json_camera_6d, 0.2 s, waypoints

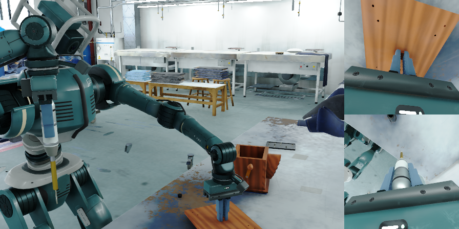R -266 32 780, 2 97 24, 31 22 -92, 32. L 157 317 1119, 2 97 24, -94 10 -33, 7. Base. Camera 623, -2 -97 -24
{"right": {"position": [-0.266, 0.032, 0.780], "rotation": [0.950, -0.096, 0.297, 0.311, 0.219, -0.925], "gripper": 0.032}, "left": {"position": [0.157, 0.317, 1.119], "rotation": [0.348, 0.217, -0.912, -0.937, 0.099, -0.334], "gripper": 0.007}, "base": [0.000, 0.000, 0.000]}

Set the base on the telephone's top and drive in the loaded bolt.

{"right": {"position": [-0.266, 0.031, 0.780], "rotation": [0.950, -0.096, 0.298, 0.312, 0.219, -0.925], "gripper": 0.000}, "left": {"position": [0.157, 0.314, 1.119], "rotation": [0.349, 0.217, -0.912, -0.937, 0.101, -0.335], "gripper": 0.000}, "base": [0.000, 0.000, 0.000]}
